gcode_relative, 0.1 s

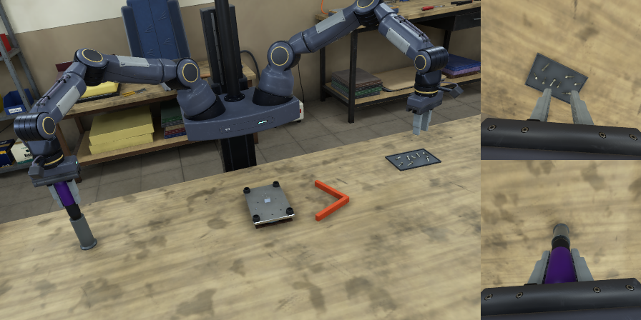R 509 -586 162, 1 1 -100, 0 -100 -1, 32. L 504 495 131, -1 0 -100, 32 -95 0, 30. Base. Camera 1398 -246 688, -85 14 -50, 23 97 -12

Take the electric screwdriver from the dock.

T1 G91 G1 X0.2 Y0.2 Z11.1 A0.0 B0.0 C0.0 S0.0
T2 G91 G1 X-1.4 Y-1.8 Z-2.1 A0.0 B-0.2 C-3.1 S10.2
